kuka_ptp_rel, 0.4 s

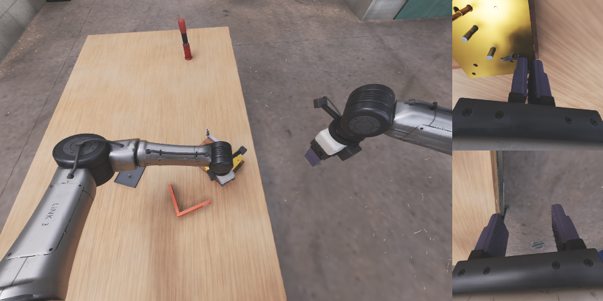R joints 103 55 -103 119 95 -84 -145, 451 -251 276, 0 0 -100, 46 -89 0, 60. L joints 74 20 -103 99 72 -75 -154, 451 26 59, 0 0 -100, -84 -54 0, 6. Torso joints 334. Base. Head 2 62. Camera 224 2 704, 47 2 -88, 3 -100 0

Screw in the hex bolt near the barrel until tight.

R: PTP_REL {A1 0.03, A2 0.08, A3 -0.01, A4 -0.05, A5 -0.01, A6 -0.06, A7 -0.13}
L: PTP_REL {A1 0.02, A2 -0.25, A3 -0.03, A4 -0.17, A5 -0.03, A6 -0.16, A7 -0.75}
L: GRIP(12.2)
